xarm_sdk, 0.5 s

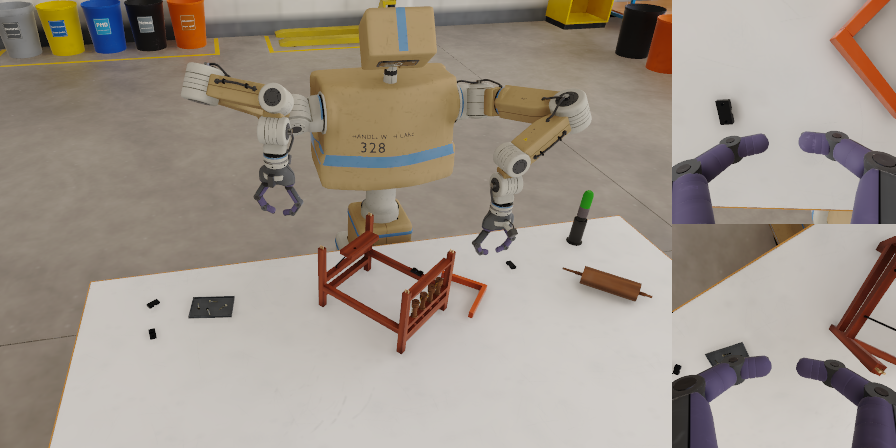R 280 -360 244, 0 0 -100, 50 86 0, 20, tips 0 -19 130, 0 18 130. L 327 244 59, 0 0 -100, 8 -100 0, 25, tips 0 20 130, 0 -21 131. Base. Camera 1446 -461 1006, -81 17 -56, 21 98 1
right.set_servo_cartesian([280.3, -359.8, 243.7, 179.9, 0.1, 149.9])
right.set_gripper_position(136)
right.move_thumb(0.0, -18.7, 130.0)
right.move_index(0.0, 18.0, 130.1)
left.set_servo_cartesian([327.3, 243.8, 59.0, 179.9, -0.1, 4.8])
left.set_gripper_position(165)
left.move_thumb(0.0, 20.5, 130.2)
left.move_index(0.0, -20.6, 130.7)
base.move(0.0, 0.0, 0.0)

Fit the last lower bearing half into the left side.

right.set_servo_cartesian([280.2, -358.7, 244.1, 180.1, 0.2, 149.9])
right.set_gripper_position(138)
right.move_thumb(0.0, -19.0, 130.1)
right.move_index(0.0, 17.6, 130.0)
left.set_servo_cartesian([327.3, 244.7, 58.7, 179.8, -0.1, 4.8])
left.set_gripper_position(167)
left.move_thumb(0.0, 20.3, 130.2)
left.move_index(0.0, -21.3, 130.6)
base.move(0.0, 74.8, 0.0)
